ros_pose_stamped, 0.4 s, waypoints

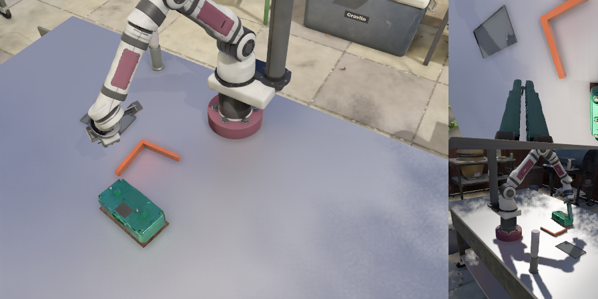R 338 -205 116, -21 -47 -85, 37 77 -52, 6. Camera 783 442 936, -54 -34 -77, -52 86 -1
pose: {position: {x: 0.3380, y: -0.2049, z: 0.1159}, orientation: {x: -0.212, y: -0.939, z: 0.265, w: 0.053}}
gripper: {position: 0.0060}

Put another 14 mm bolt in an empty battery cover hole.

pose: {position: {x: 0.3559, y: -0.1766, z: 0.1159}, orientation: {x: 0.018, y: -0.951, z: 0.301, w: 0.061}}
gripper: {position: 0.0034}
